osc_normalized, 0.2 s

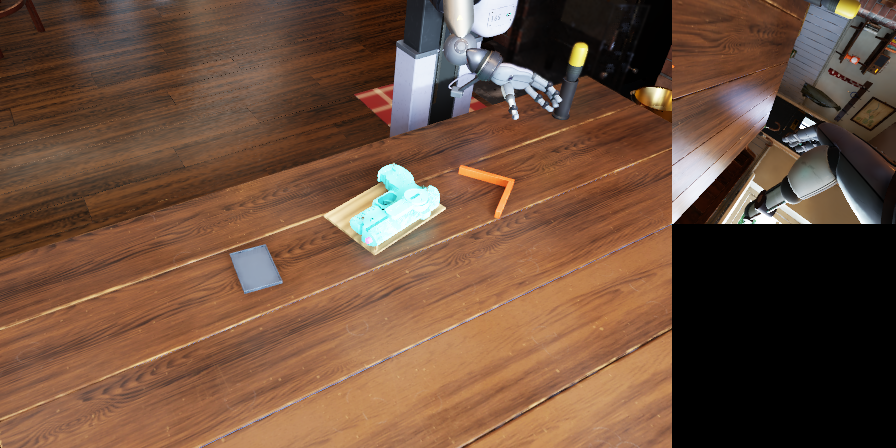R 522 -269 226, 90 -8 -44, 7 100 -3, 81, tips 13 -10 103, 17 85 105, 3 89 105, -10 90 102. Base. Camera 1255 -1183 884, -64 38 -67, 50 86 1

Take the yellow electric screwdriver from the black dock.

[-0.049, 0.138, 0.008, -0.006, -0.045, 0.216, -1.00, 0.000, 0.000, 0.000, 0.000, 0.000, 0.000, 0.000, 0.000, 0.000, 0.000, 0.000, 0.000, 0.000, 0.000, 0.000]
